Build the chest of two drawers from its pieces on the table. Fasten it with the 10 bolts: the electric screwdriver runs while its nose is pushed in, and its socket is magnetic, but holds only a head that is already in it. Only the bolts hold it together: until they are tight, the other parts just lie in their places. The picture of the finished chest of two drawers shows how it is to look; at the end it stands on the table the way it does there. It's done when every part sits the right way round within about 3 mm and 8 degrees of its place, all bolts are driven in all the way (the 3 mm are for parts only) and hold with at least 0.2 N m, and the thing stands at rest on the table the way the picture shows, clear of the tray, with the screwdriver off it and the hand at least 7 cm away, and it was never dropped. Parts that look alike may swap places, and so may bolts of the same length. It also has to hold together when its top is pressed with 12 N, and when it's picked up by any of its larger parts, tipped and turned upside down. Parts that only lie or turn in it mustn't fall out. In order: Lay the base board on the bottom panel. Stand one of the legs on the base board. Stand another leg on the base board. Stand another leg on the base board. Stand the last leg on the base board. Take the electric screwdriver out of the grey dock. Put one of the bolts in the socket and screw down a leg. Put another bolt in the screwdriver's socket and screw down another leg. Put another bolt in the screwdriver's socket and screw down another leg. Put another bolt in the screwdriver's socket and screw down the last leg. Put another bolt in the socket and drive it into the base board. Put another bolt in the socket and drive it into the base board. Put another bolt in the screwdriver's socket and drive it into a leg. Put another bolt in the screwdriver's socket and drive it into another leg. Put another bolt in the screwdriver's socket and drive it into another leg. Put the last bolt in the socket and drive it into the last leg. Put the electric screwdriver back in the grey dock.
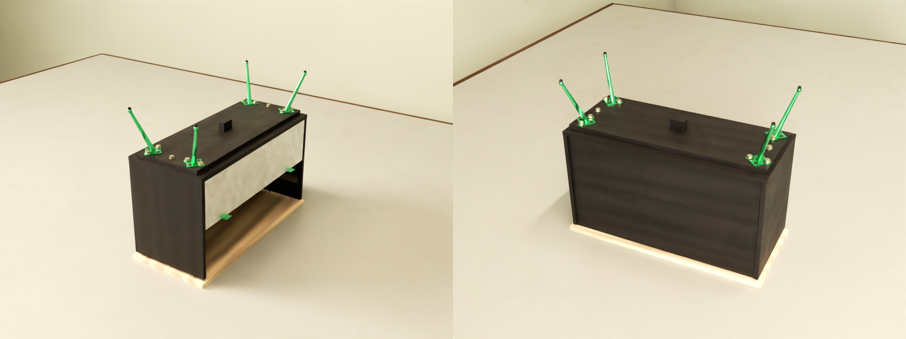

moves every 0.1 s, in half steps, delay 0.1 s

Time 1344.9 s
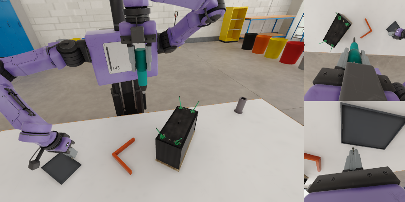C534 R408640347514595527403508522002e342553382 L488545355501600501400501499036e553506406

R550488503529576511500 L437504450498494501500
R552486503532576512500 L461518469
R554482502533574514500 L482514485498498501500
R556480501535574515500
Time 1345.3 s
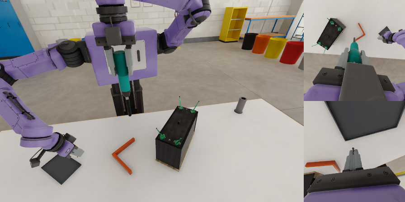C534 R416638348523591536423494564002e345556378 L476545346501600501400501495036e538507399

R556480501538572516500
R554480502538572518500
R554478502540570517500
R554474502541568519500e520512480
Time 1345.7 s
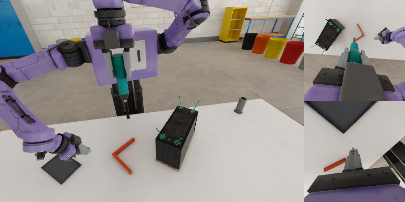C534 R424635348529586543450476583002e347557374 L476546345501600500400501495036e538507399

R554472502544568520500
R554472504544566522500
R554472504545564524500
R554470504547562525500
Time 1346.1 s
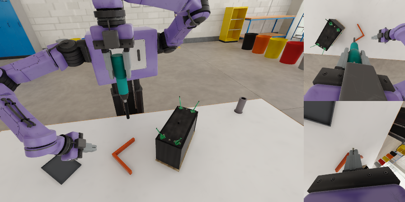C534 R432631349537579549486452587002e351558371 L476546345501600500400501495036e538507399

R554468504549562525500
R554466502550560527500
R554464502553558528500
R553460500553556530500
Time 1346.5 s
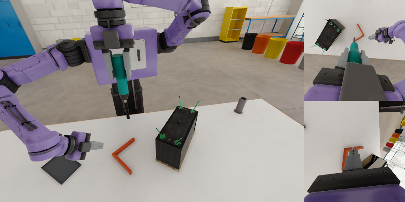C534 R441626349545571555521432570002e354559367 L476546345501600500400501495036e538507399

R554460502556554531500e524502479
R551458501556552531500
R551456501558550532500
R551456499558548532500
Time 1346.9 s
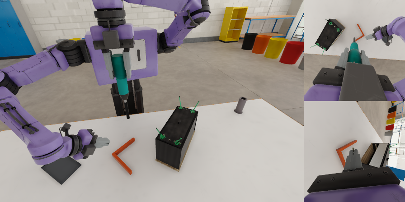C534 R450620349551561560550422537002e358559363 L476546345501600500400501495036e538507399

R551456499559546534500
R552454498562544535500
R550452497562542535500e529498479
R550452497562538537500
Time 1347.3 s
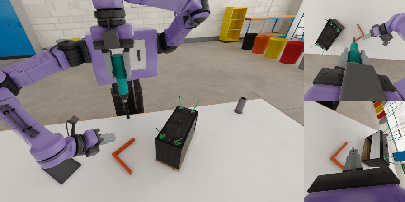C534 R458613349557551565568427497002e363557360 L476546345501600500400501495036e538507399

R547450496564536536500
R548450498565534538500
R545450496567532538500
R545450496565530538500e528494484
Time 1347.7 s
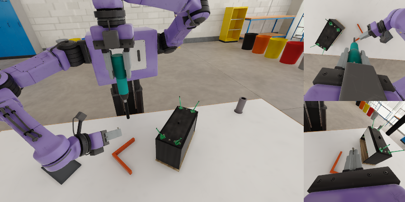C534 R466605348561539569577450460002e368556356 L476546345501600500400501495036e538507399

R544452497562528537500
R540456498556524533500
R533464497546520528500
R523474498535514519500
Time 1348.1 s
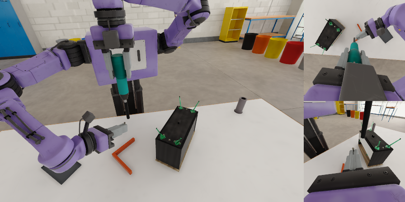C534 R473598347565528571576483437002e372555354 L476546345501600500400501495036e538507399

R513484500
hold
R502496499503502501500
hold
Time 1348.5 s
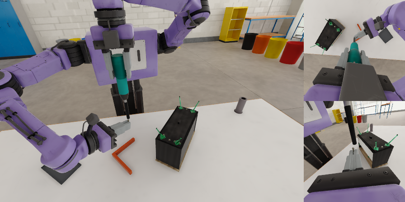C534 R475595346567523571573500431002e373554353 L476546345501600500400501495036e538507399

R500500500
hold
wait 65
L498502505500502500500
L495508510500504500500
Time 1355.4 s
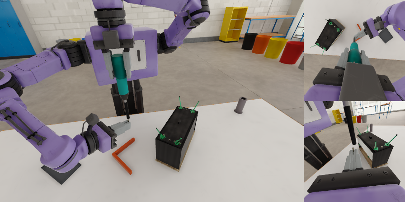C534 R475595346567523570572500431002e373554353 L476546345501600500400501495036e538507399

L493514511500506500500
L495518510
R501498502 L496516506
L499512504
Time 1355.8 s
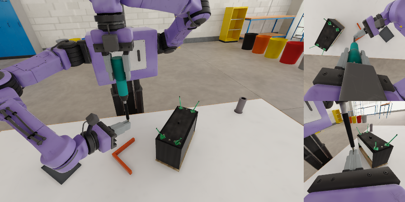C534 R475595346567523570572500431002e373554353 L475549347501600500400501498036e539508399

hold
L501502502
L500502500500498500500
R498498501 L500502500500494500500e501504496
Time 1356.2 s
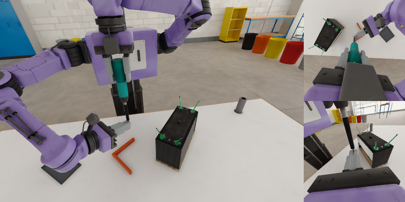C534 R476595346567523570572500431002e373554353 L475550347501600500400501498036e540508398

L500502500500488500500
R500496500 L500502500500484500500
L501500502500490500500
R501496502 L501500502499502498500
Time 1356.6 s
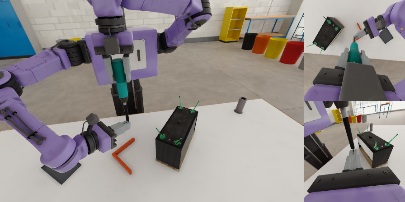C534 R475595346567523570572500431002e373554353 L475550347500600500400500492036e540508398

L501500502499514498500
R502498499 L500500500500520500500
R502498499 L500500500500524500500
R500498500 L500500500500524500500
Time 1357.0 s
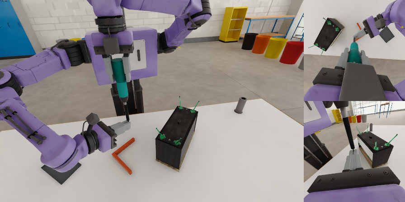C534 R476595346567523570572500431002e373554353 L475550347501600500400501500036e540509398

R499498503 L501500502500512500500e502512495
L501500502500498500500
L501500502500490500500
R500496500
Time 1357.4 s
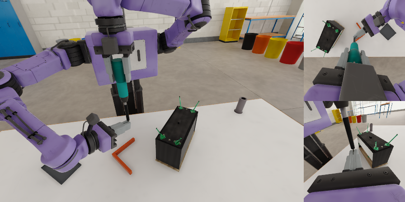C534 R475595347567523570572500431002e373554353 L475550347501600500400501504036e540510397

hold
hold
R500498500
hold
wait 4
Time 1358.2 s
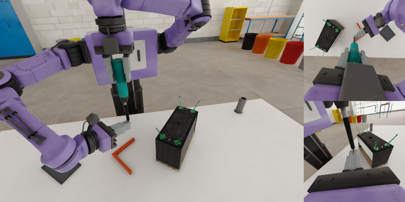C534 R476595346567523570572500431002e373554353 L475550347501600500400501501036e540510398

hold
L499498503
hold
L499498503500496500500
L499498503500492500500
L501498502500486500500
L500498500500484500500
L500498500500492500500
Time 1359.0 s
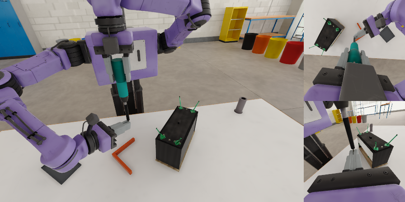C534 R475594346567523570572500431002e373554353 L475550347501600500400501497036e539509398

L500498500500504500500
L500498500500516500500
R500500500 L500498500500522500500
L500498500500524500500
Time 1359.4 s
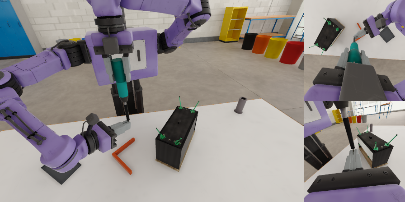C534 R475594346567523570572500431002e373554353 L475550347501600500400501498036e539508398

L500498500500522500500
L501496502500508500500e504508494
R500498500 L499496503500496500500
L499496503500490500500
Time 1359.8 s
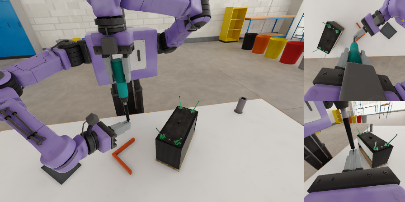C534 R475594346567523570572500431002e373554353 L475550347501600500400501508036e539510397

L501498502
hold
hold
hold
hold
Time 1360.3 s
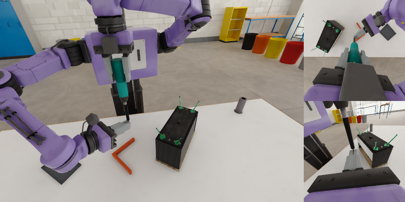C534 R475594346567523570572500431002e373554353 L475549347501600500400501504036e540510397

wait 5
L499500503
L499502503501496502500
L499502503501486502500
L501500502503474501500
L501498502503464501500
L499498503502466499500
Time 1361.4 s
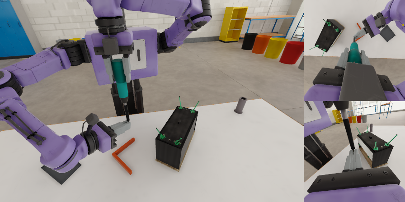C534 R475594346567523570572500431002e373554353 L475550347501600500400501498036e540509398

L499498503500484500500
R503500501 L499498503500508500500
R501500502 L499498503501528502500e505518492
L501498502503540501500
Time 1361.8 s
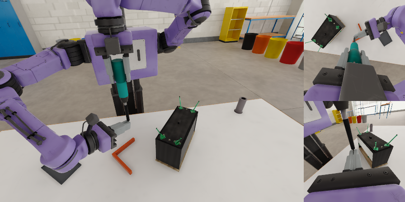C534 R475594346567523570572500431001e373554353 L474550347502600500401502487036e539507399

L500498500503546501500
R502500499 L500498500501546502500
R500500500 L498496501501544502500
L499498503501534502500
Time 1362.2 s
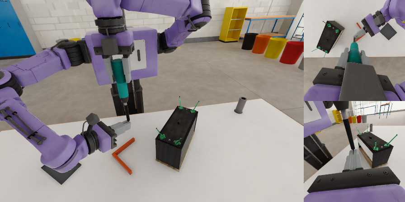C534 R476594346567523570572500431002e373554353 L475550347501600500400501509036e540510397

L499498503501514502500
L501498502501496502500e502504499
L501498502501490502500
hold
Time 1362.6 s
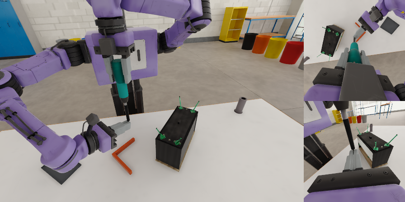C534 R476595346567523570572500431001e373554353 L475550347501600499402501521036e540511397

hold
hold
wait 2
L498496501
hold
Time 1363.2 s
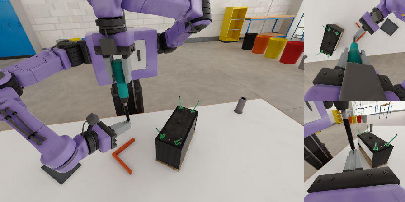C534 R476594346567523570572500431001e373554353 L475550347501600499402501518036e540512397

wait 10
L499498503
hold
hold
hold
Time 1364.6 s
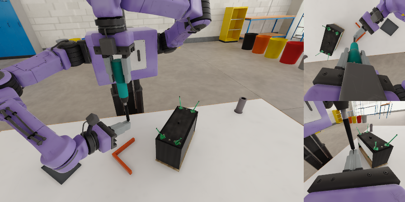C534 R476594346567523570572500431001e373554353 L475550347501600499402501518036e540511397

hold
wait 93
R501500502500500500514
R501500502500500500511
hold
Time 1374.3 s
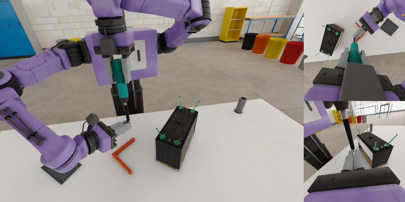C534 R476594346567523570572500431015e373554353 L475550347501600500402501518036e540511397

R490498491
R475492473
R463490479490492497500 L512498498499508498500
R459494504478478491500e489494504 L528500494500520500500
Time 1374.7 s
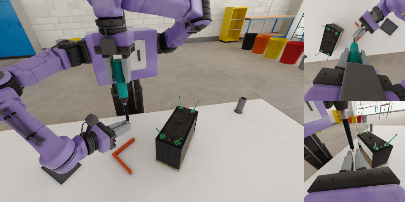C534 R475594345567523570572500431012e373554353 L475550347500600500402500518036e540512397

R461502540463462486500 L554502491500540500500
R464510566453452481500 L579502489499556503500
R468512577446444481500 L599502486498570501500e572546504
R470516581446442479500e491488505 L611504483498576501500
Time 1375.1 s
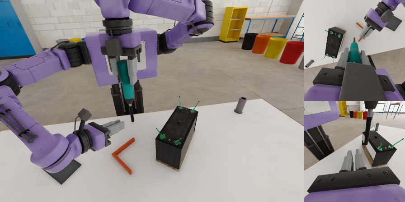C534 R468594348558530576581485444012e371553354 L481551346500600500406500534036e545515397

R470518577445440477500 L611508483499580498500
R471520568449438476500 L608512482499578498500
R474520558449436476500 L587526488499564498500e548558510
R476520551451434477500 L561546493500544500500
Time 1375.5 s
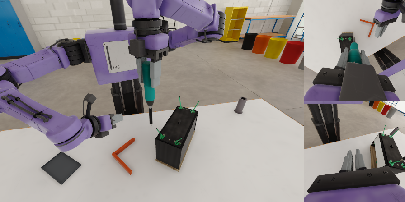C534 R463597361538548579590463479012e370550354 L498552343499600499428501569036e556523398

R480520545454434478500 L533560499
R482520538456432478500 L515564501
R486522531458432479500 L505552502
R488522526460430478500e529498487
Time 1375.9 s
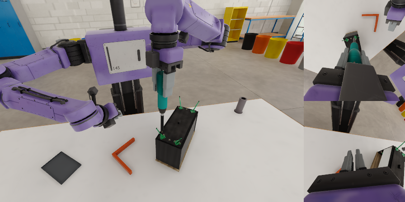C534 R460601369515566573583451527012e373549353 L507561342499600499442501582036e562533399

R494522519461430480500 Le502514499
R498520513463428479500 L499502503
R503520508463428481500
R508518499464426483500
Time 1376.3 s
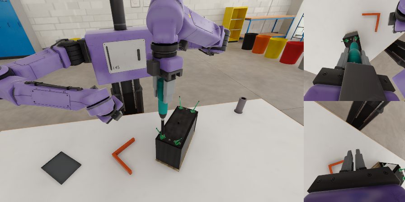C534 R458604372500578562563452561012e377550351 L507564342499600499443500582036e562535399

R513518495465426485500
R517516494467424486500
R522512490468424488500e558500485
R529510485469424490500
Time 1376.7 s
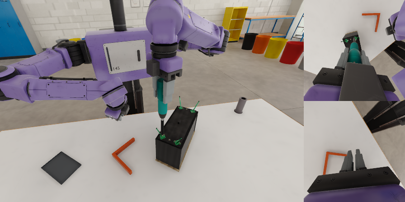C534 R460607372486589543528462588012e384549348 L507564342499600499442501582036e562535399

R536508481469424490500
R541508477469424492500e566506489
R546506473468424494500
R554504472469422496500
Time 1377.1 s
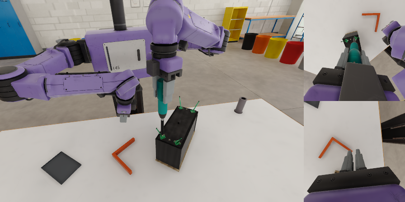C534 R464609369478596520488477597012e394549346 L507564342499600499442500582036e562535399

R559500470468422499500e574506499
R566498472468422499500
R573496472467424501500
R579498472467424503503e575520509
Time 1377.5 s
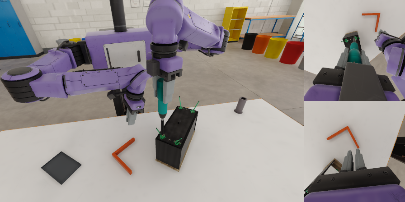C534 R473609364476597493448493585012e406550346 L507564342499600499442501582036e562535399

R585494471466424506500 L500498500
R592492471467424508494
R599488473463426509500e577530519
R604488477461428510500
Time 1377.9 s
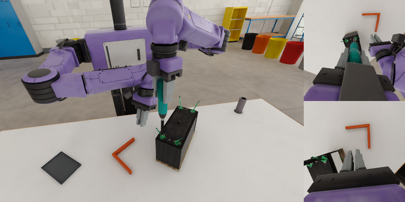C534 R486609359482593468418504557008e418552347 L507564342499600499442500582036e562535399

R611484479460428512500
R618480481458428513492e574542535
R615482484460432514500
R609484489462438512500e557540535
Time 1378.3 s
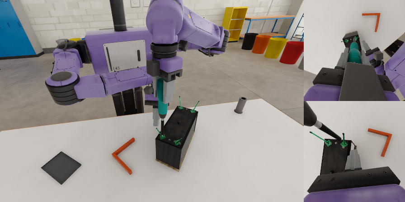C534 R503607355493583445402506520000e430557351 L507564342499600499442501582036e562535399

R588496490469450509500
R564512488479464506500
R538524486486478503500
R519532487e502520506
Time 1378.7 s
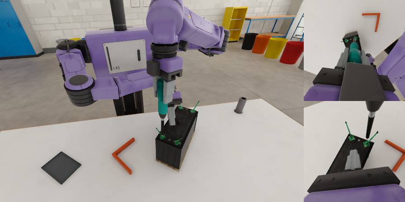C534 R518605352507572431400500490000e438562356 L507564342499600499442500582036e562535399

R507530491
hold
hold
hold
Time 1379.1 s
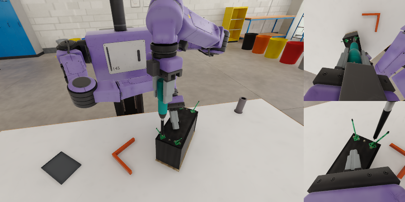C534 R521608351510569429401499485000e439564357 L507564342499600499443501582036e562535399

hold
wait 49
L498508501
L497518503
L498522505
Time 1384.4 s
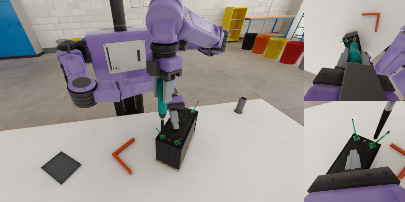C534 R521608351511569428401500485000e439564357 L506564342499600499442501582036e562536399

L499518504
L500510500
L501506497
L502502499
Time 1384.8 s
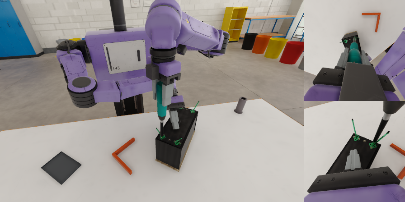C534 R521608351511569428401500485000e439564357 L506567343499600498443501582036e563537399

L503500501
L501500502
L498500501
L499500498
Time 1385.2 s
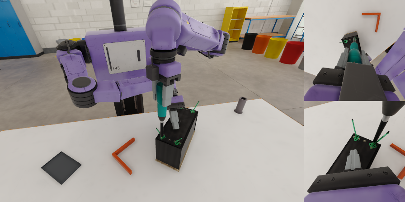C534 R521608351511569428401500485000e439564357 L506568343499600498443501582036e563538399

L501500496
L503498497
L503500501
hold
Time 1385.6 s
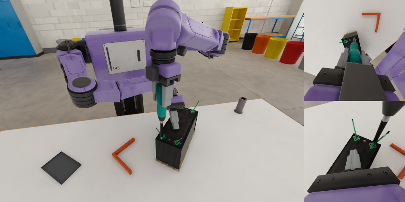C534 R521608351511569428401500485000e439564357 L506568342499600499443501582036e563538399

L500500500
hold
hold
hold
